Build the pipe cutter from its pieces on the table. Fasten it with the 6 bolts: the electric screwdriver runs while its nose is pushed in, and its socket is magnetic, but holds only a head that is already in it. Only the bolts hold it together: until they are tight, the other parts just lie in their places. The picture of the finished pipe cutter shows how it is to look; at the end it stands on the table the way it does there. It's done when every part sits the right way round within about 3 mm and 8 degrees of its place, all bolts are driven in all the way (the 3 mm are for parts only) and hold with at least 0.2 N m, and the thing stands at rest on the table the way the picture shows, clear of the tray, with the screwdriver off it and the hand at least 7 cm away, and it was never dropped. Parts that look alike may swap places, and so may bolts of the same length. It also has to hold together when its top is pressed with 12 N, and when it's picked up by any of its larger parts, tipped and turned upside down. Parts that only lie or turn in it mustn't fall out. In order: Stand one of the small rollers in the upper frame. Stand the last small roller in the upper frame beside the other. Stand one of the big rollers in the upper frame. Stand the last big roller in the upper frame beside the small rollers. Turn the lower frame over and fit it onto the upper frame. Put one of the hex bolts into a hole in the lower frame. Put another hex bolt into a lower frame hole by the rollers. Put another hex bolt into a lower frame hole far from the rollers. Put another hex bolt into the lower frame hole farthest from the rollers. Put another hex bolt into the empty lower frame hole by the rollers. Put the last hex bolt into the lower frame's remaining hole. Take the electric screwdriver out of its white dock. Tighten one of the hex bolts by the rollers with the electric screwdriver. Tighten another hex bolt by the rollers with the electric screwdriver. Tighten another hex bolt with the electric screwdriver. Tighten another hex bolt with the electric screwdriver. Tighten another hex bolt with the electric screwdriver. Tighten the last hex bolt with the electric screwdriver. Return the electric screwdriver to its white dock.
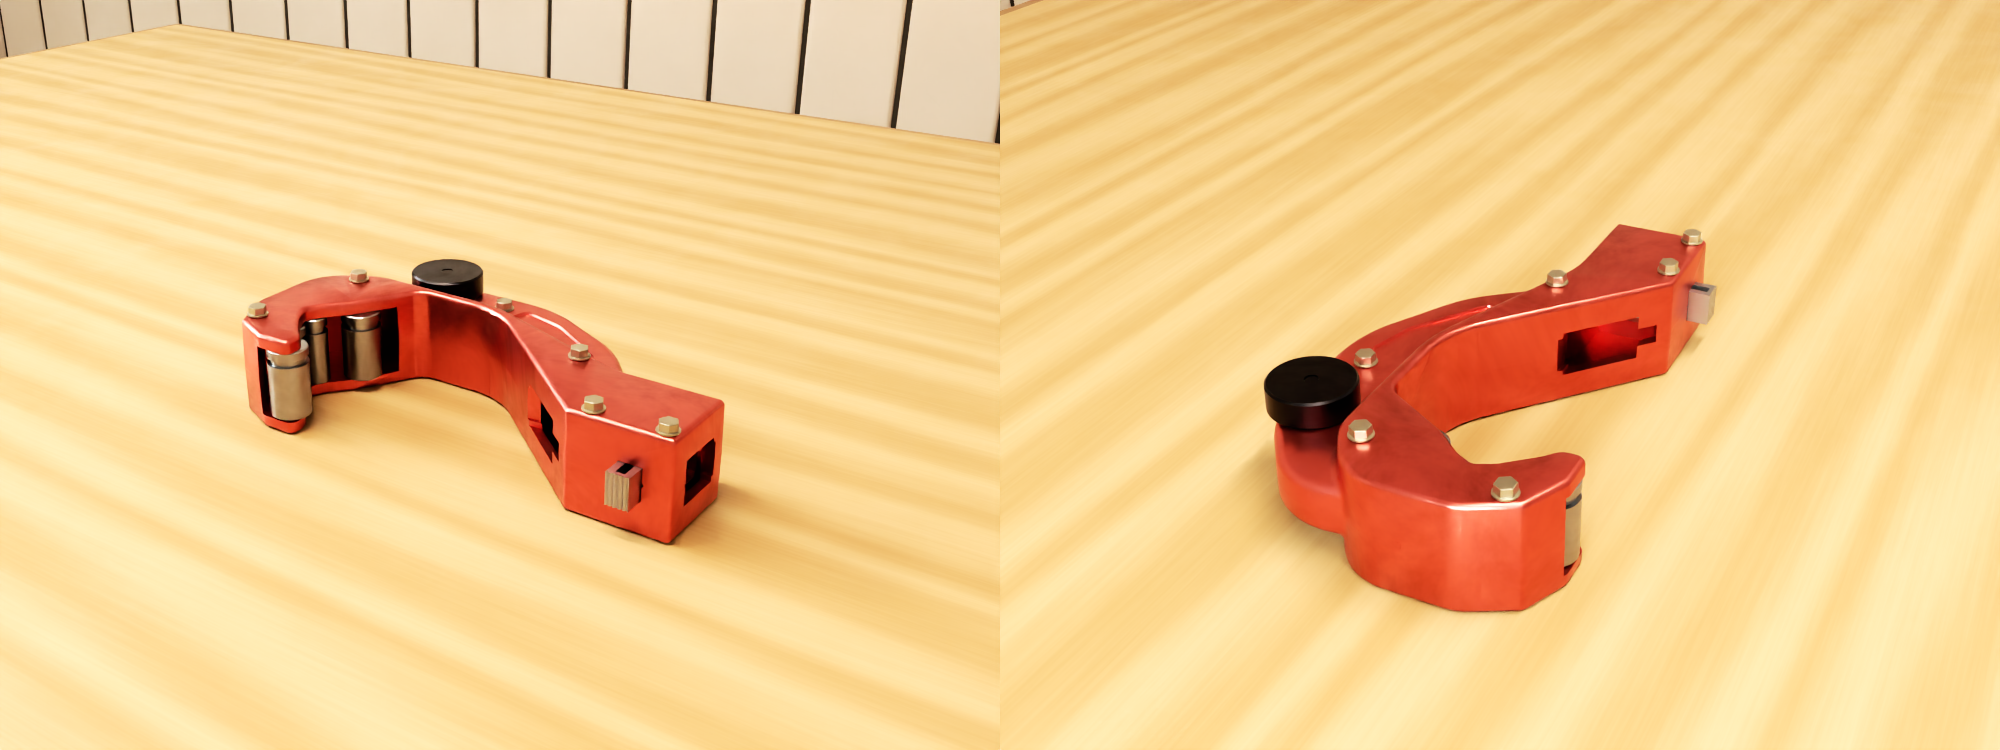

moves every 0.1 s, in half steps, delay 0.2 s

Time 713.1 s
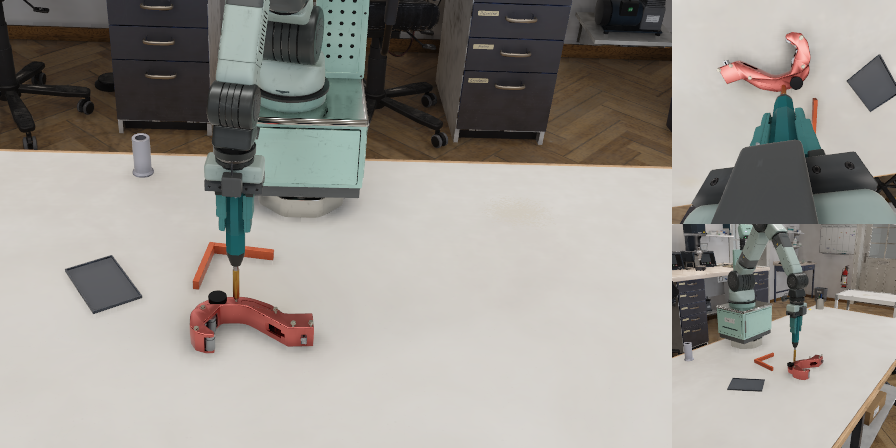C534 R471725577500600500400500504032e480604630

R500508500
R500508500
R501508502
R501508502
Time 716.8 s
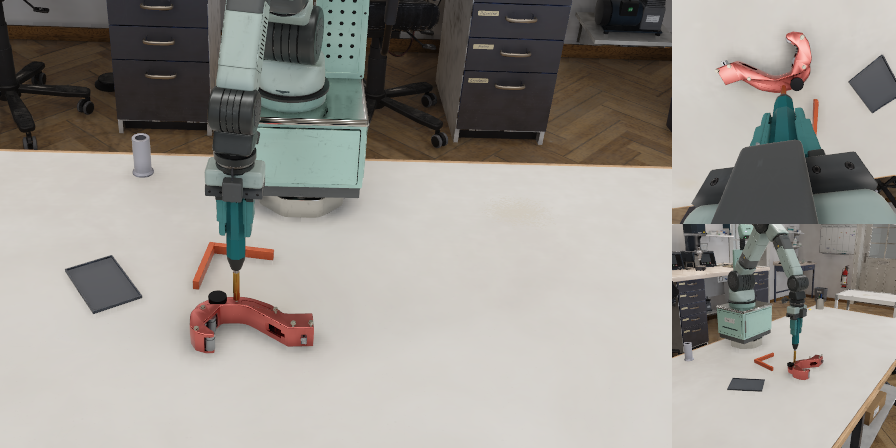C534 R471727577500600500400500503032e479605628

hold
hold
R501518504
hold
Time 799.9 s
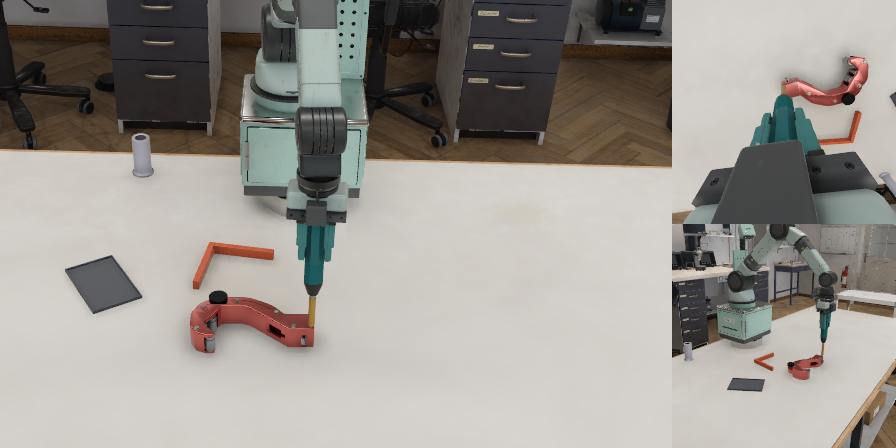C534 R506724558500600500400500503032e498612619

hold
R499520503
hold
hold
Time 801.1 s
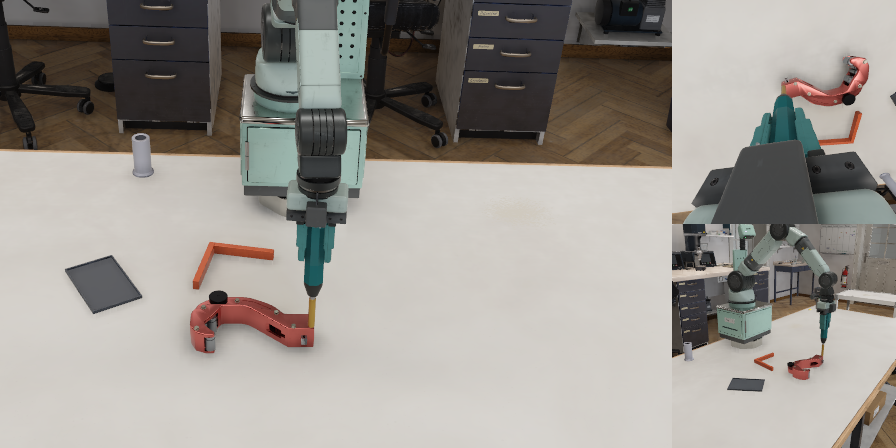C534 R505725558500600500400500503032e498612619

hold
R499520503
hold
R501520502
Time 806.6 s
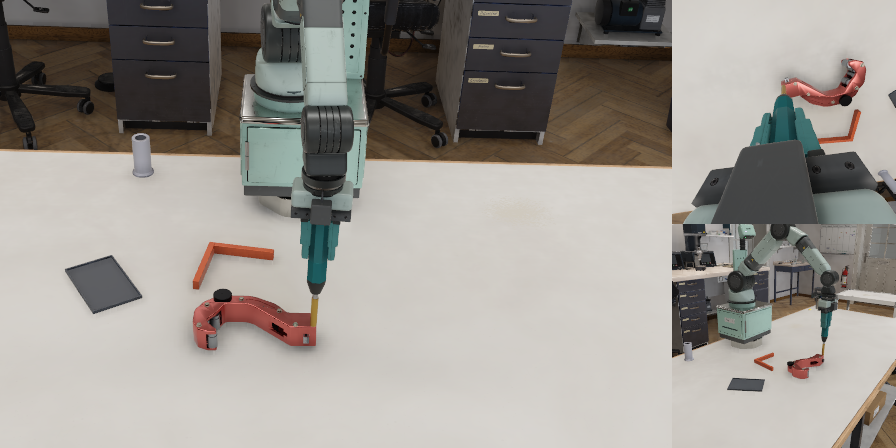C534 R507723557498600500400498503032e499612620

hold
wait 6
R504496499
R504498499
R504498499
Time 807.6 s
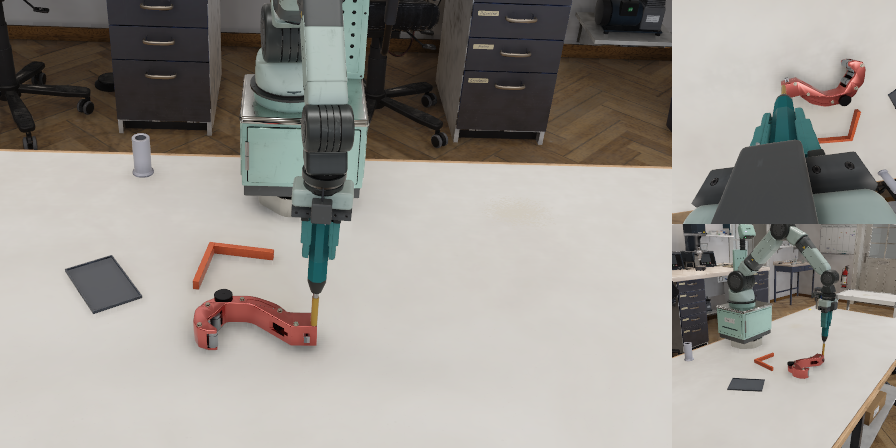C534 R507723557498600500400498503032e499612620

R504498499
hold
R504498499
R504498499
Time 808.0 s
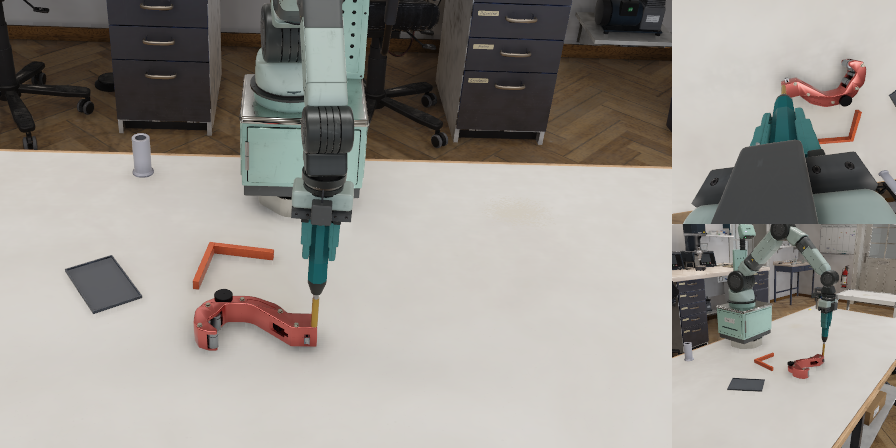C534 R507723557499600500400499503032e499612620

R504498499
hold
hold
hold
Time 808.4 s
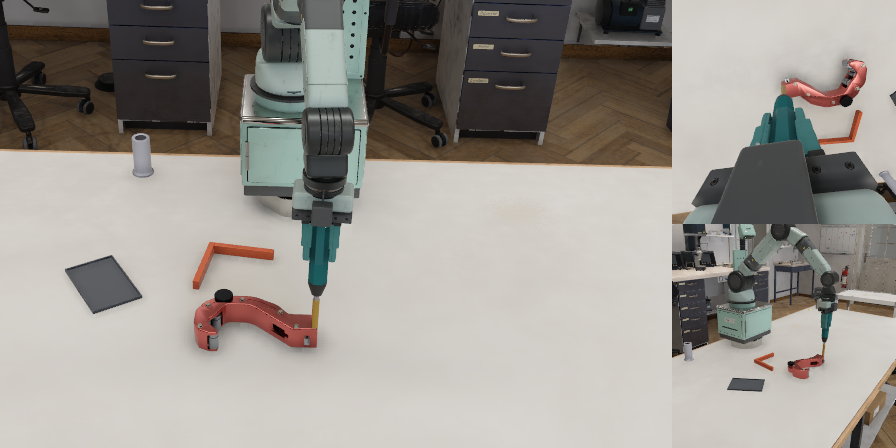C534 R507724557498600500400498503032e499613619

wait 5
R503496497
R507496495501498502500
R511496494502498506500
R515496495503500508500
R517496494503502509500
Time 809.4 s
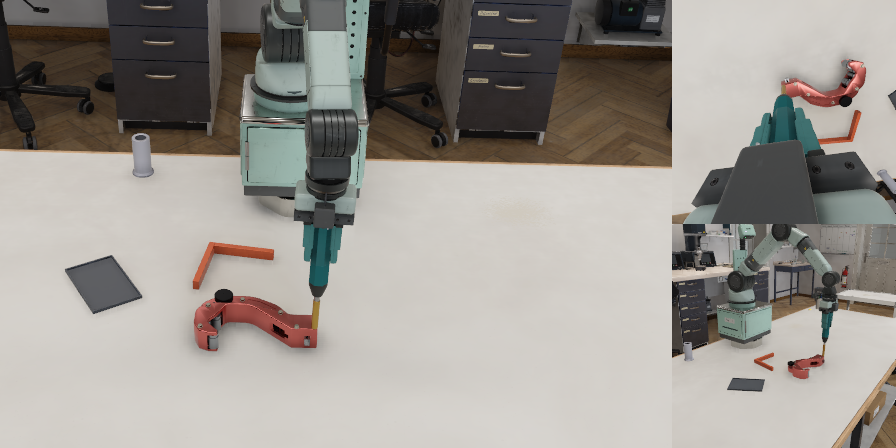C534 R508724557496600501400496502032e500613619

R519496493501500510500
R517496494503500509500
R515494495503500508500
R509494495504500505500
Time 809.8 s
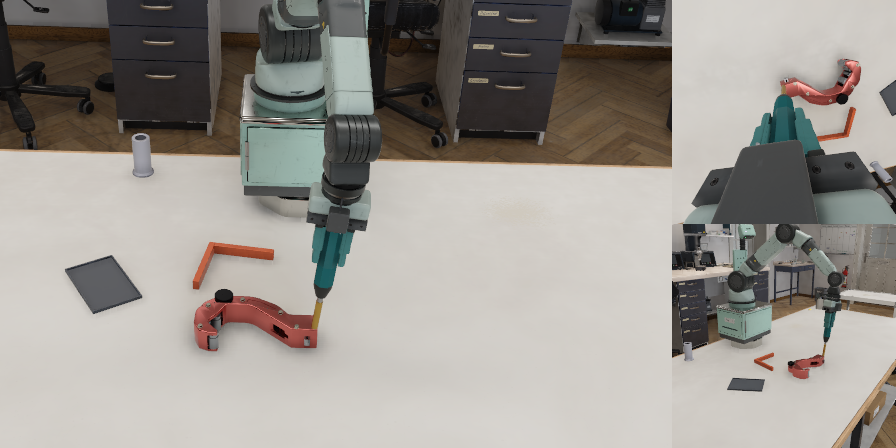C534 R512724556488599503401488502032e506616617

R499494490508500499500
R488494490508500493500
R485492501497500492500
R493492515489500498500
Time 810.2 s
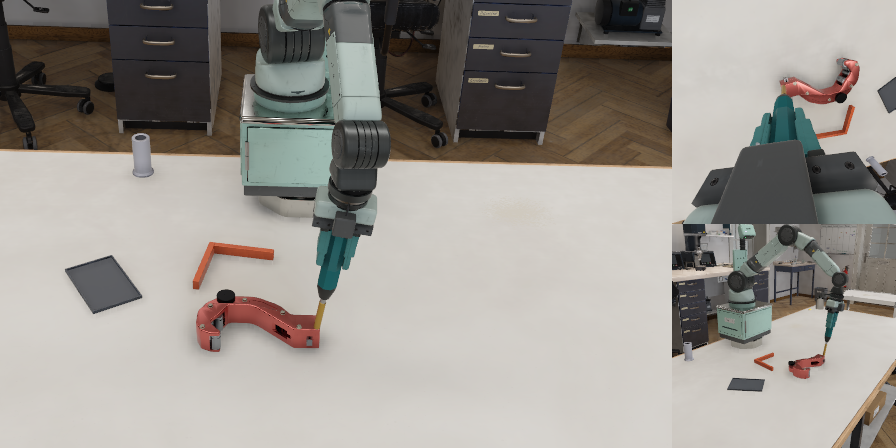C534 R512724554488599508401488501032e508619615

R505494519488500507500
R514496514491500512500
R513498500504500511500
R503498486513500506500
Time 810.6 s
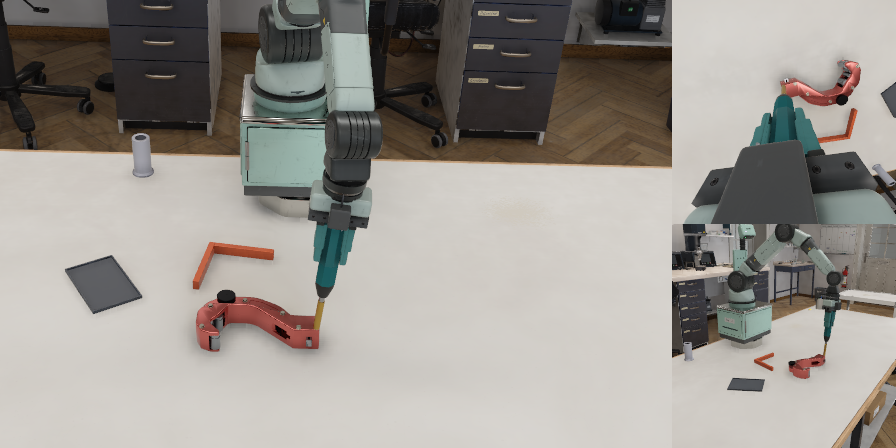C534 R512724556489599501401489502032e506615619

R493496479514502497500
R486494486510502492500
R488494502498500494500
R495494517487498498500
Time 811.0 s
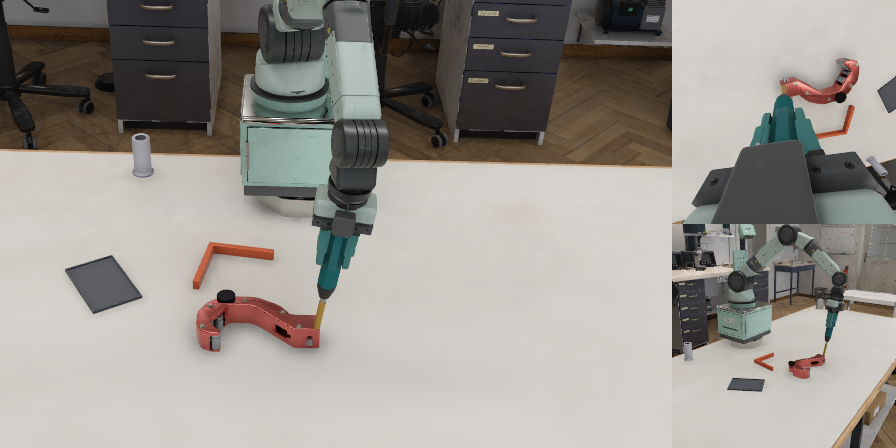C534 R512724554488599508401488502032e508619616

R506494521488498507500
R512498517491500512500
R513500500501500510500
R505500485512500504500
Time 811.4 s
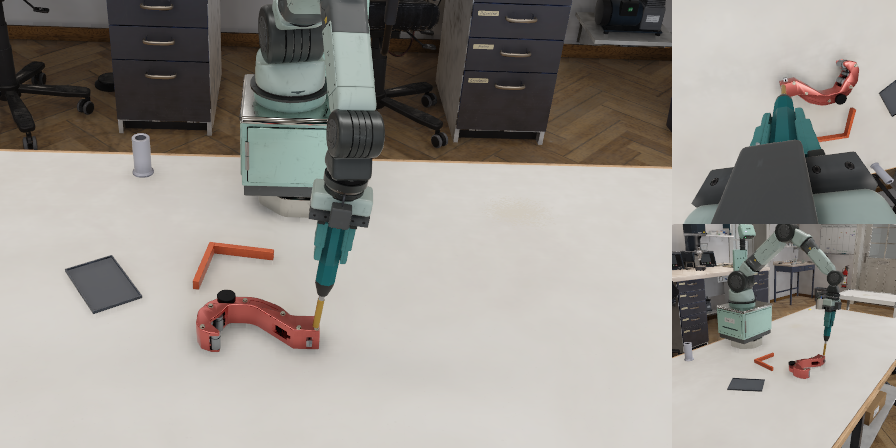C534 R512723557487599501401487502032e507615619

R493500479515502495500
R486498484511502490500
R488496502499500490500
R495494517486500497500
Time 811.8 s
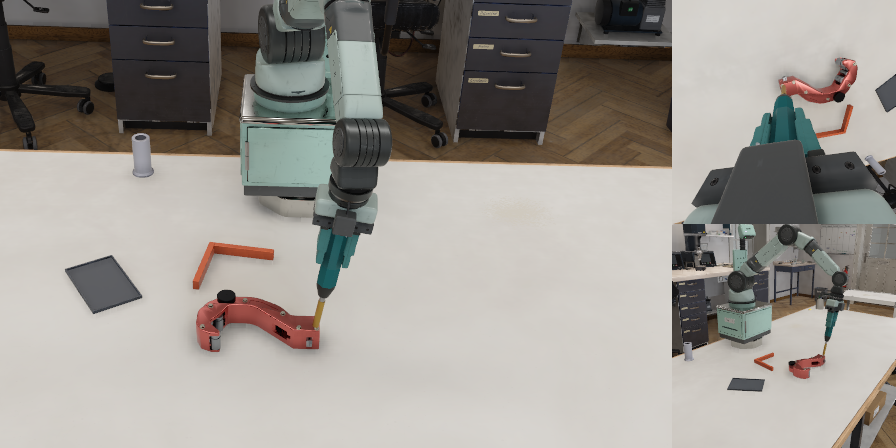C534 R512723554487599508401487502032e508618616

R509496520485498505500
R515498514491498510500
R513498500501500510500
R502494489510502503500
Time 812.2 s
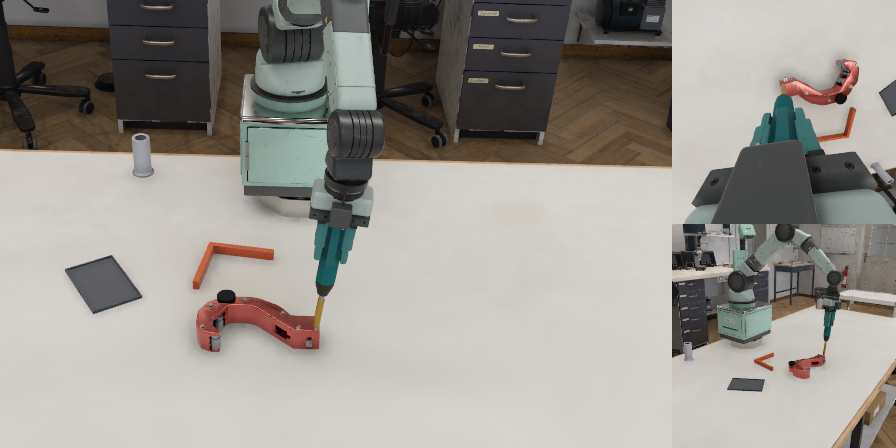C534 R512723557487599500401487501032e507615619

R487494492505502490500
R472492504497500480500
R471494508493500479500
R475498507494500483500
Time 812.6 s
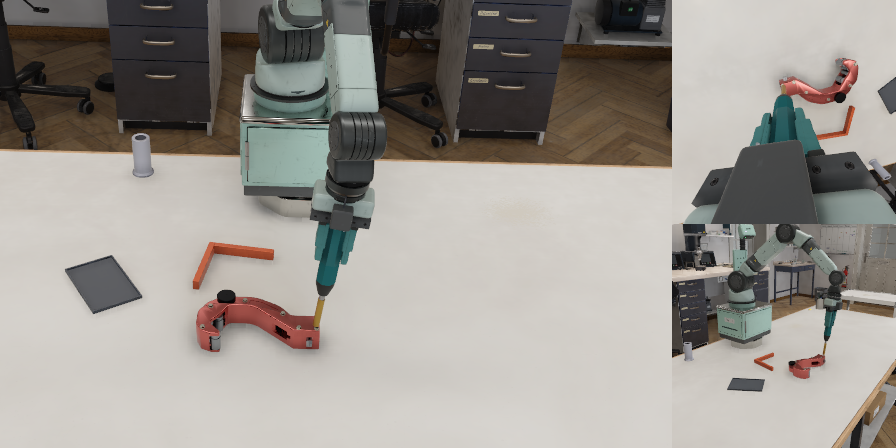C534 R511723556490599503401490502032e507616618

hold
hold
R500496500500500500500
hold
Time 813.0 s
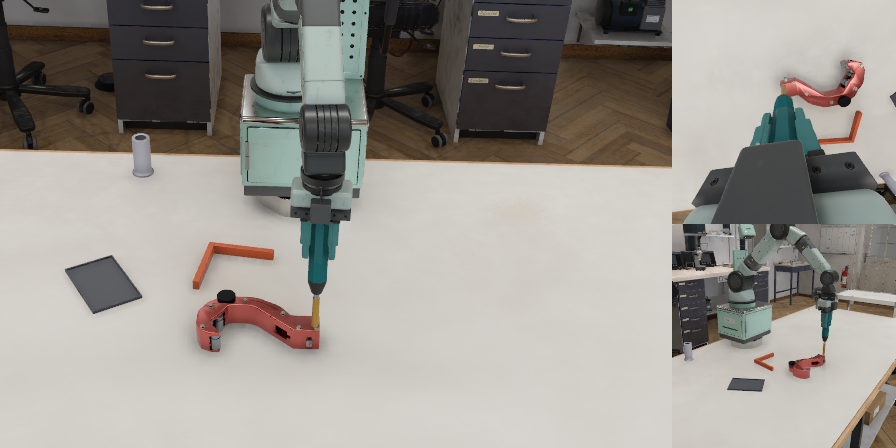C534 R507723557500600499400500502032e499612620

hold
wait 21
R500488500
R499474503
R484468514499498498500
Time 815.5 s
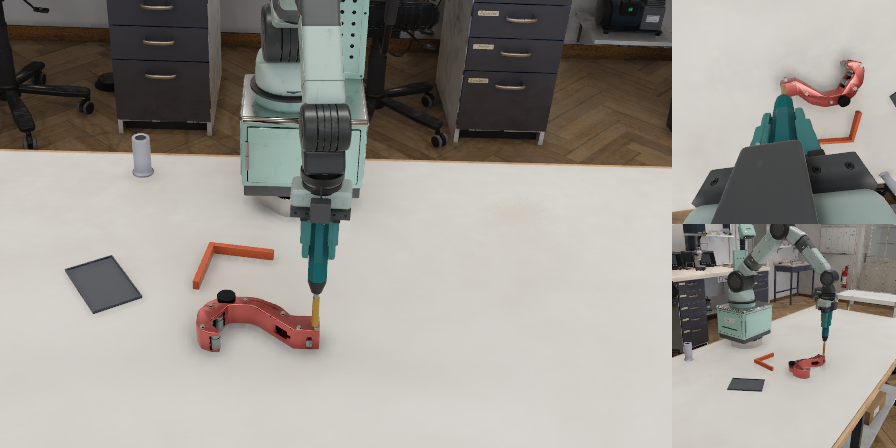C534 R507722557500600500400500502032e498612620

R466470529500496500500
R450478544500494500500
R437486555500492500500
R428490560502492499500
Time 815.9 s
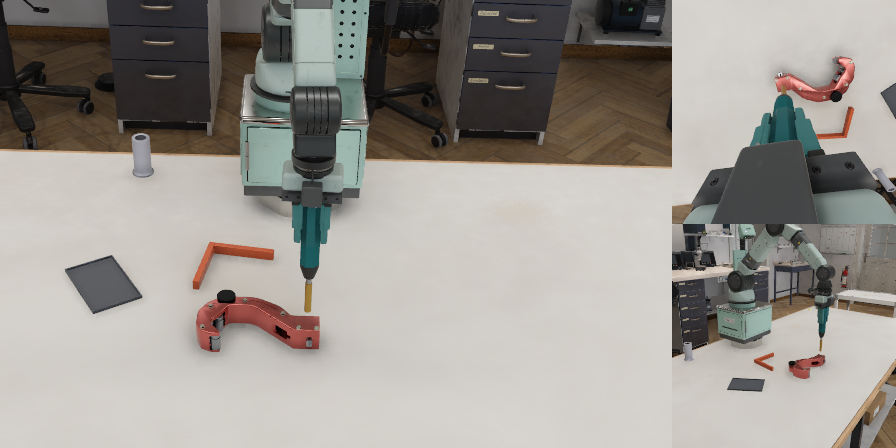C534 R502716561500600499400500500032e496608624

R427490562502492499500
R422488566500492500500
R418486568500492500500
R417486570501490502500
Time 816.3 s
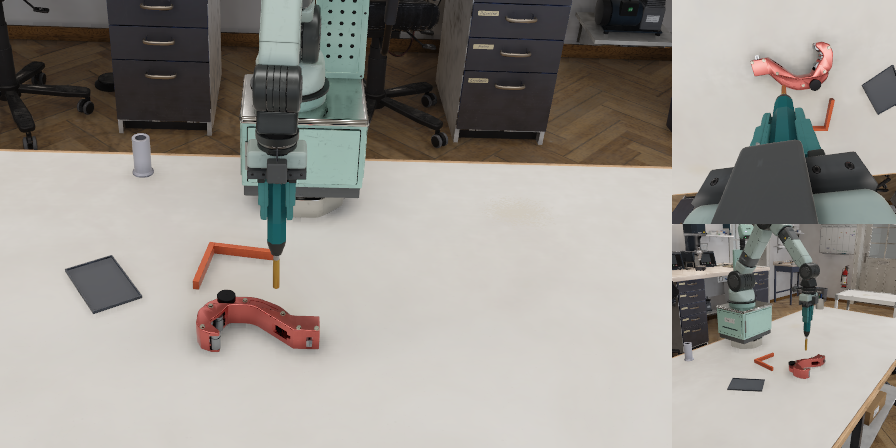C534 R487715575501600499400501494032e488601633

R421488571501490502500
R425490574502492499500
R428488573502492499500
R431488574500492500500
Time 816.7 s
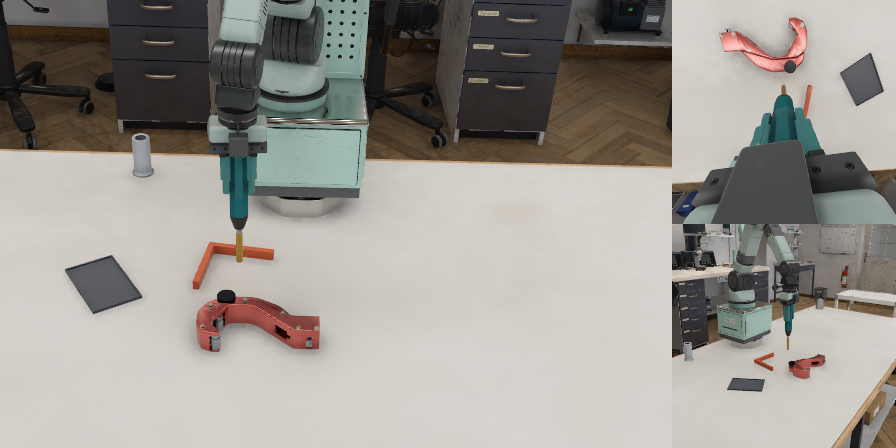C534 R469712590501600499401500487032e482595645

R433490575500492500500
R436490576501492502500
R436490576501490502500
R438492575500490500500
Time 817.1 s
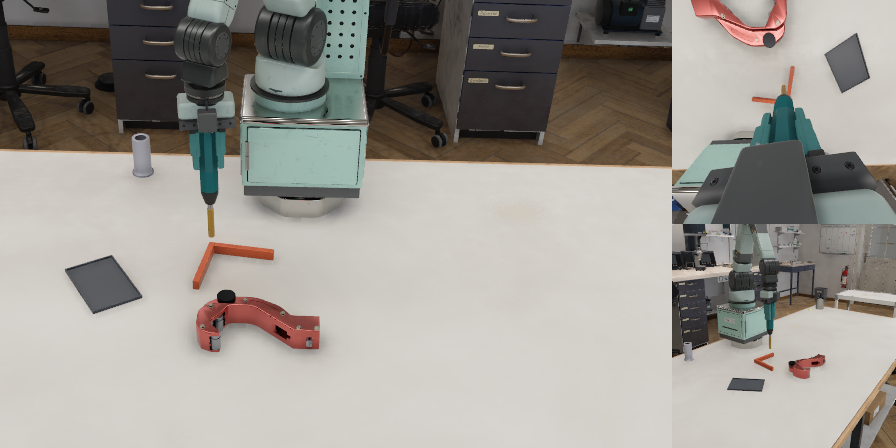C534 R456711604501600499402501482032e477591655

R441494579502492499500
R441494585502492499500
R444490586500492500500
R444490592501492502500
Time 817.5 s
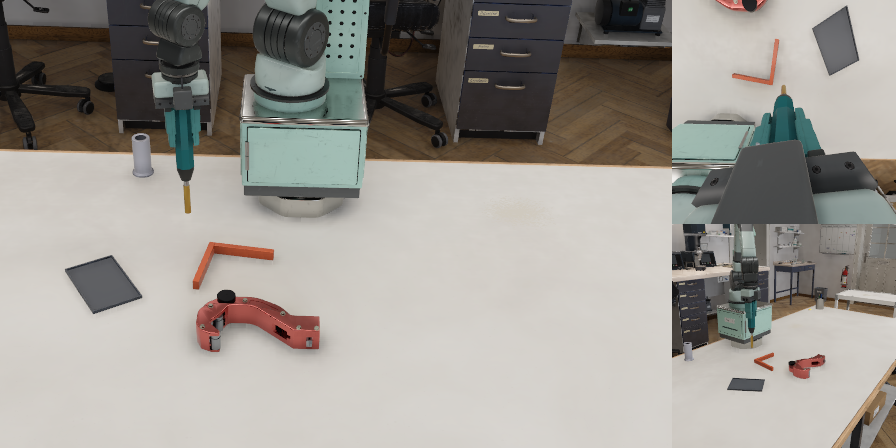C534 R442709624501600499403501474032e476589664

R445488594501490502500
R447488595500490500500
R451488594500492500500
R455490595503492501500
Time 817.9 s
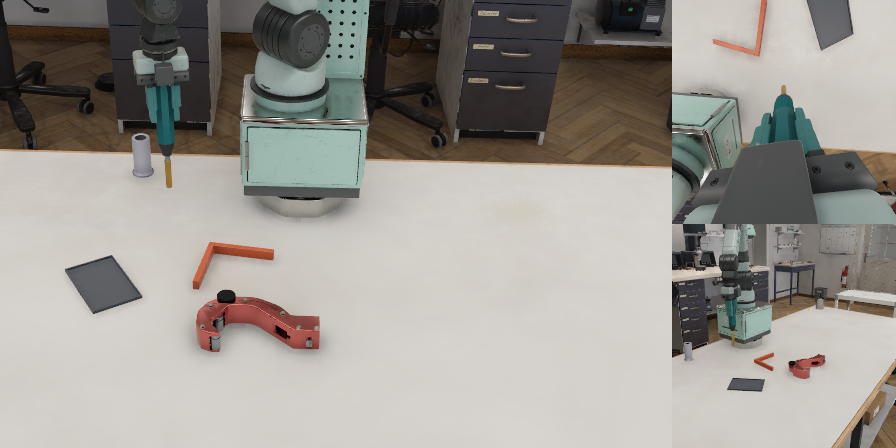C534 R430707644501600499405501468032e476588672

R456490597503492501500
R457488594500492500500
R459486593500492500500
R460486595502490499500
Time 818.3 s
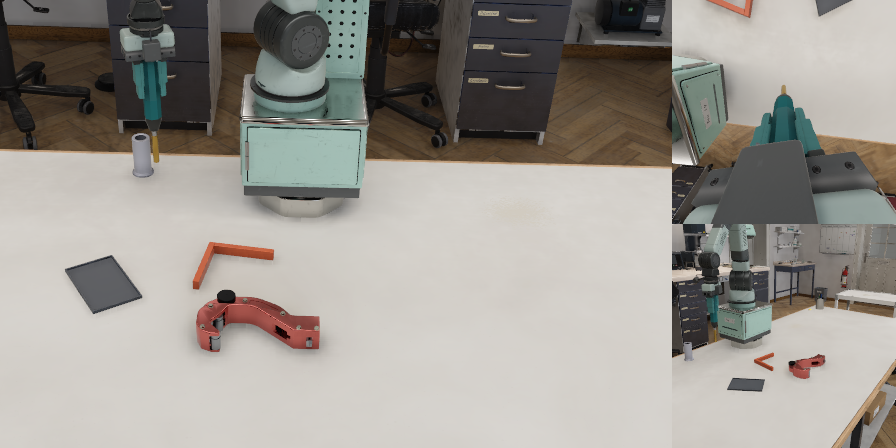C534 R420706665501600499407501462032e475588677

R462488596503490501500
R466494589501492502500
R467500580500494500500
R472510565502494499500
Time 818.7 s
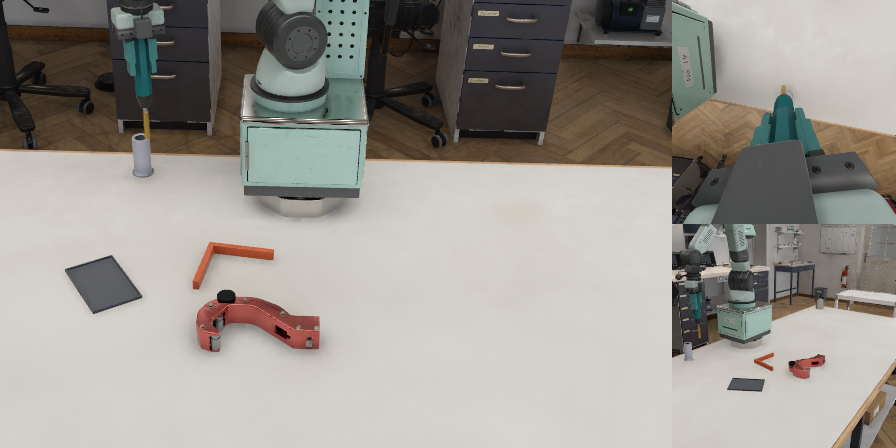C534 R412703685501600499410500456032e471588679

R482518549
R489522527501496502500
R493518511
R499512503500500500500
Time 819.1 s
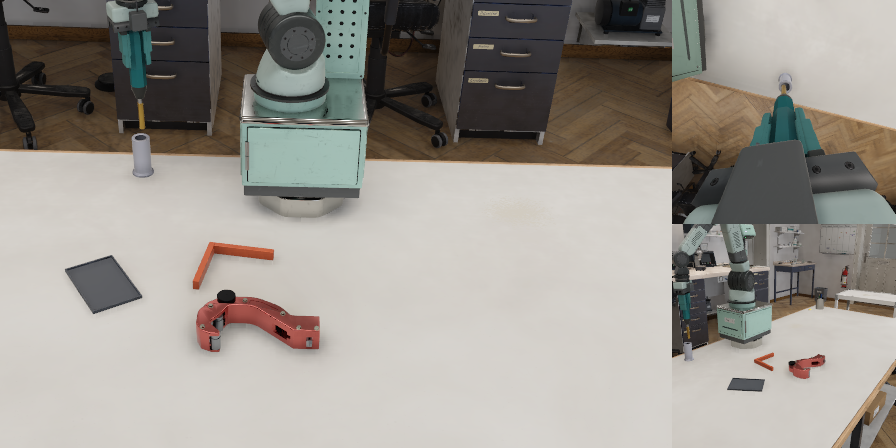C534 R407706698501600499412501453032e463590680

hold
hold
hold
hold
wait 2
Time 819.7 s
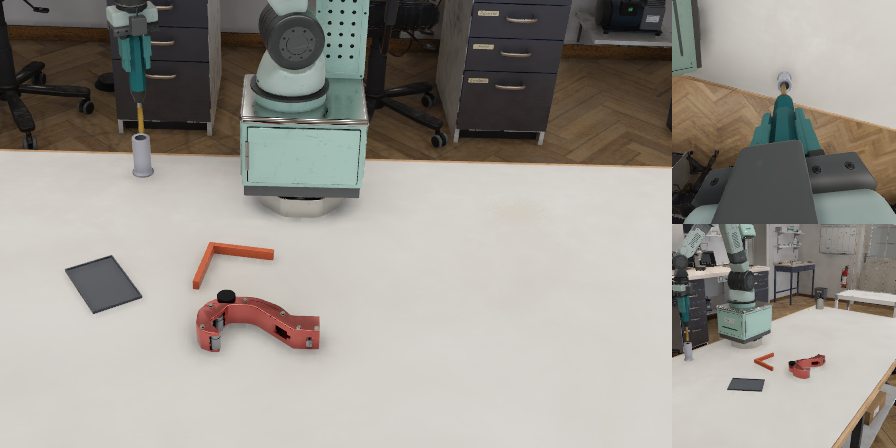C534 R407709699501600499412500452032e460591680

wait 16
R498504501
R497514499
R497528499
R498542501
R498552501
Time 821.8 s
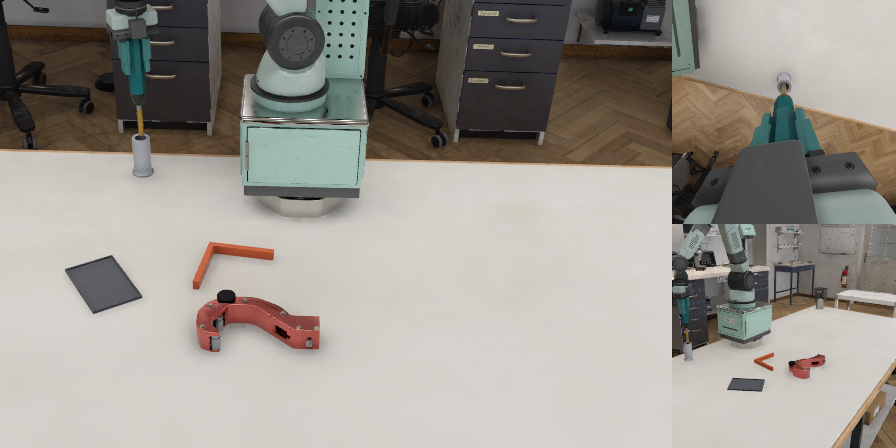C534 R407711698501600499412500452032e458592680

R496556501
R497556503
R499550503
R500538500
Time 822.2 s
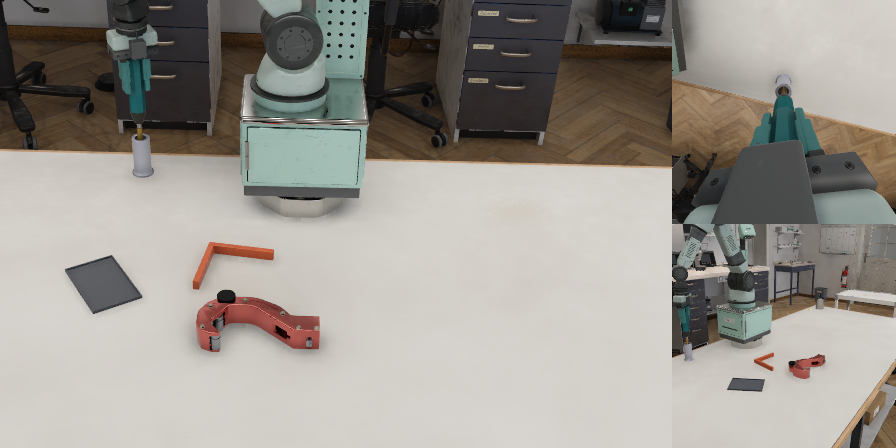C534 R406723699501600499412500452032e448596680

R500524500
R500512500
R502504499
hold
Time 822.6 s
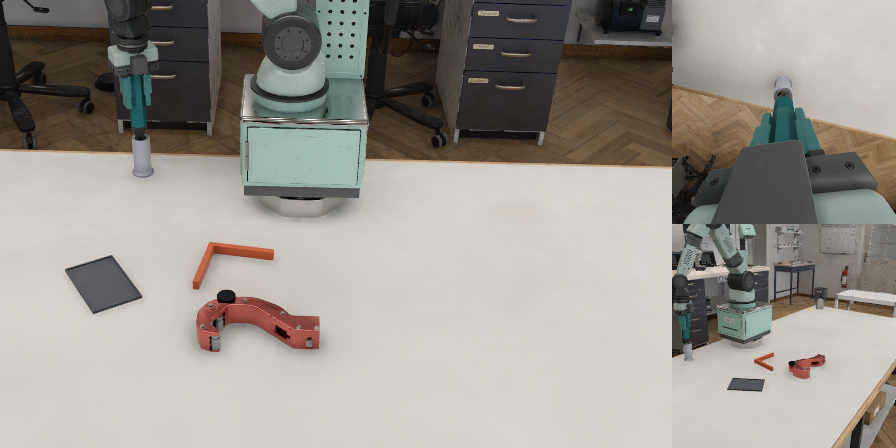C534 R406731699501600499412500452032e440600681

hold
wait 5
R500500500
R500502500
R502504499
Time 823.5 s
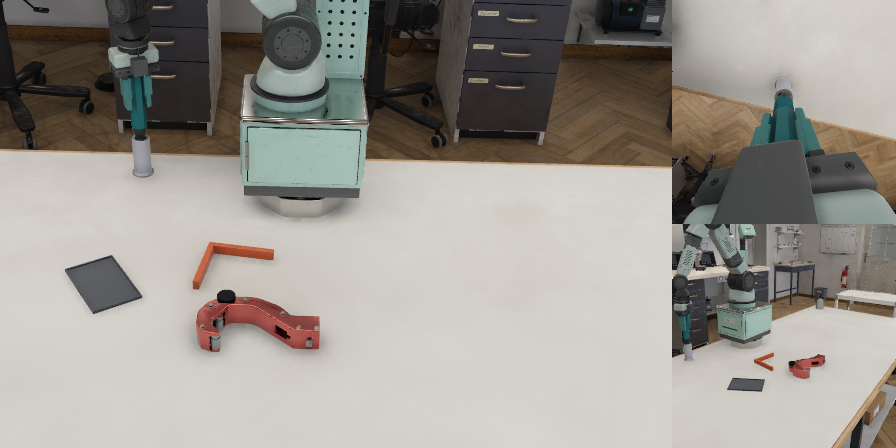C534 R406732699501600499412500452032e440601682

R503502501
R502502499
R502502499
R500504500
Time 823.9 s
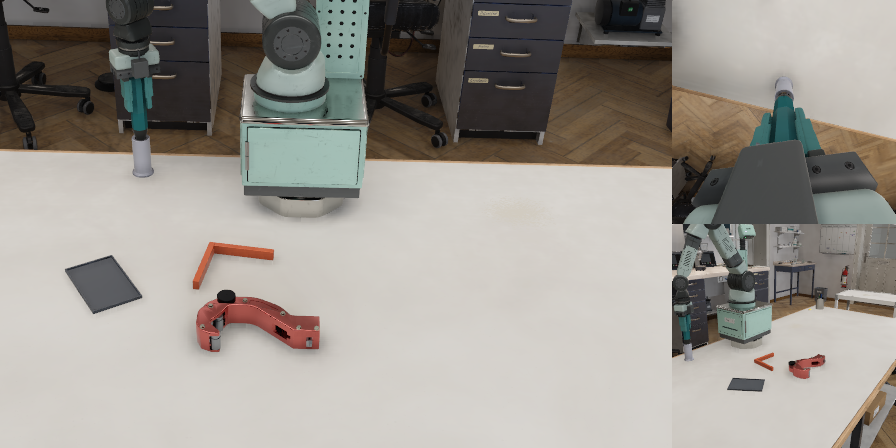C534 R406733699501600499412500452032e439601682

R500504500
R500496500
hold
hold
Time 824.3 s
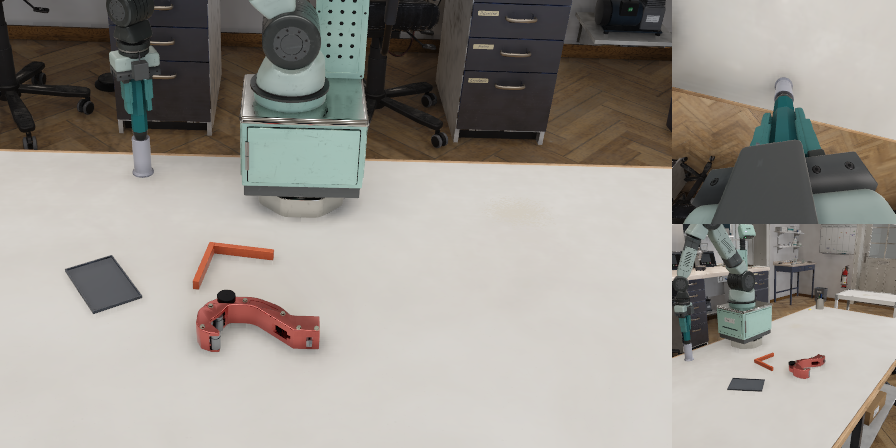C534 R406734699500600499412500452032e438602682

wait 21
R500500500500500500526
hold
hold
hold
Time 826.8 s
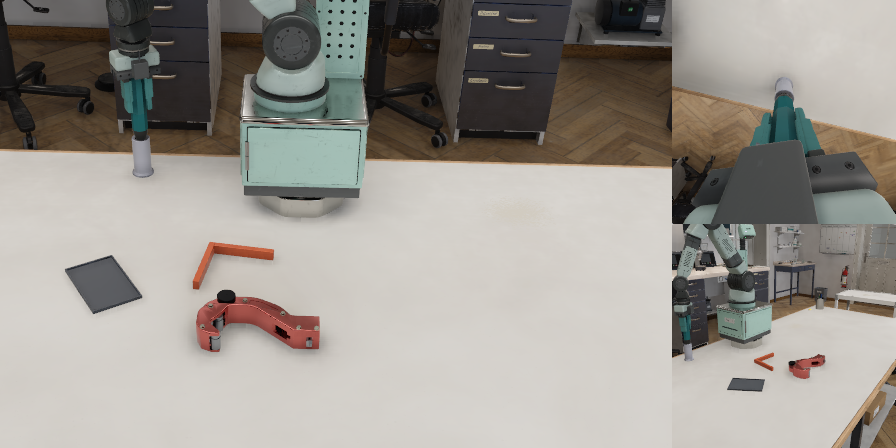C534 R406733699501600499412500452032e438602682

hold
hold
R500492500
R501478497
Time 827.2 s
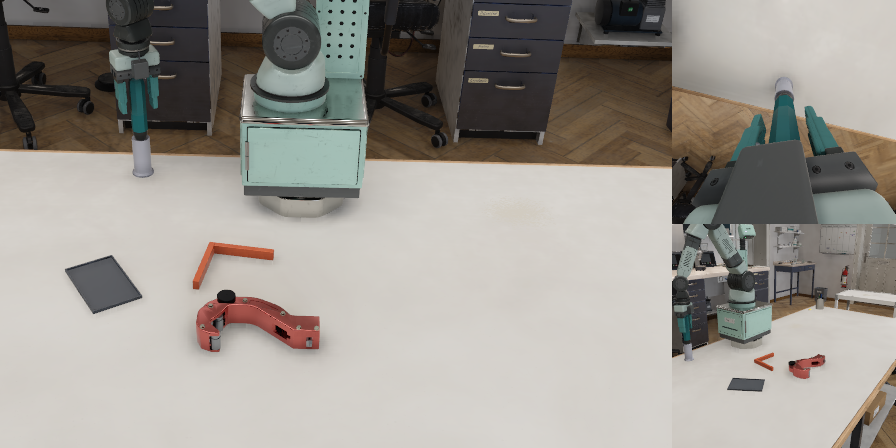C534 R406733699501600499412500452058e439601682

R499458498
R498436501
R496420501
R499408503
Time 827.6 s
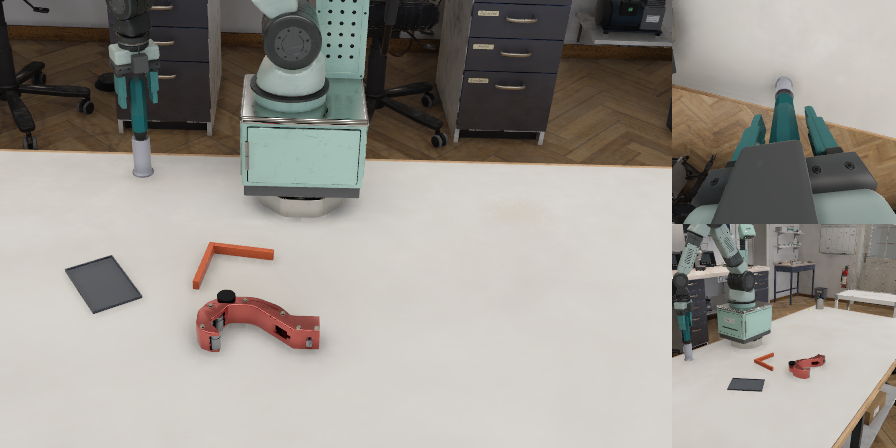C534 R406728699501600499412500452058e443599681

R503416501
R503430501
R503450501
R502468499
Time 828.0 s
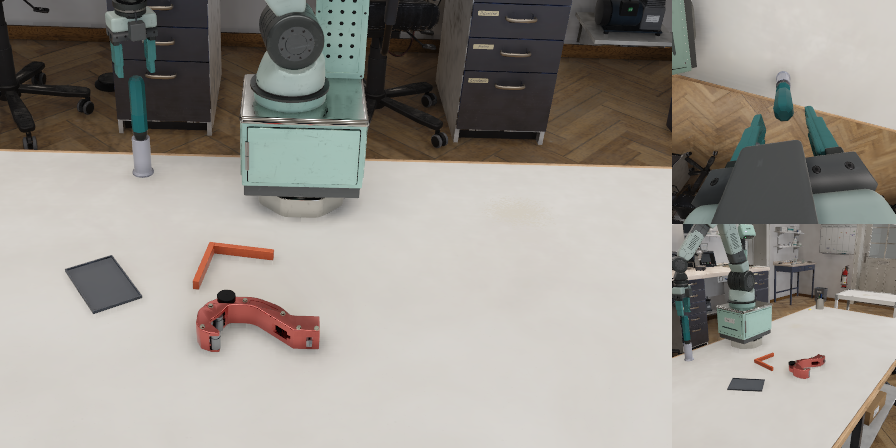C534 R406710699500600499412500452058e458592680

R502482499
hold
hold
hold
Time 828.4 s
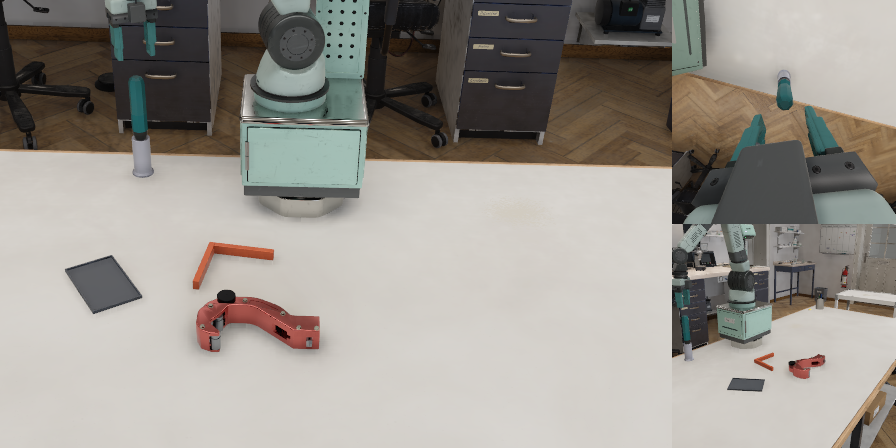C534 R407702699501600499412500452058e465589681

hold
hold
hold
hold
